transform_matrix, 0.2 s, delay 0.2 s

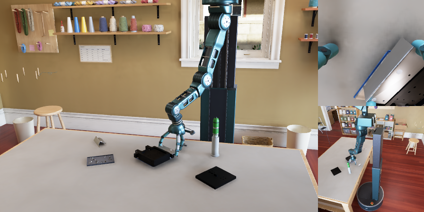R 362 -216 793, 20 -18 -96, 82 -51 27, 124, tips 0 -63 154, 64 37 153, -64 37 153. Base. Camera 1878 131 1548, -92 -25 -30, -26 97 -3
matrix: 0.541 0.816 0.202 0.362 0.840 -0.513 -0.179 -0.216 -0.042 0.266 -0.963 0.793; gripper: 0.124; thumb: 0.000 -0.063 0.154; index: 0.064 0.037 0.153; middle: -0.064 0.037 0.153
base: 0.000 0.000 0.000

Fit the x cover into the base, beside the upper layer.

matrix: 0.545 0.811 0.213 0.362 0.838 -0.514 -0.183 -0.215 -0.039 0.278 -0.960 0.789; gripper: 0.148; thumb: 0.000 -0.084 0.152; index: 0.074 0.043 0.152; middle: -0.074 0.043 0.152
